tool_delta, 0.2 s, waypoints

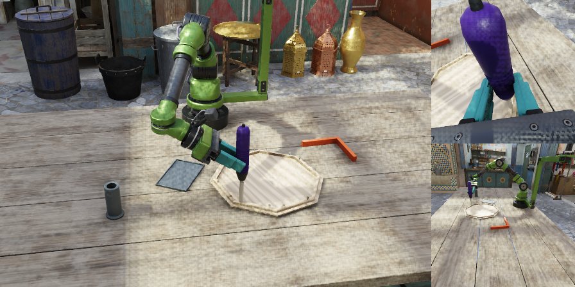R 64 620 987, 86 51 -4, -5 0 -100, 33. Camera 1527, 0 50 87, 100 -1 0

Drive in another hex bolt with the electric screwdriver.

R497499502500499500467
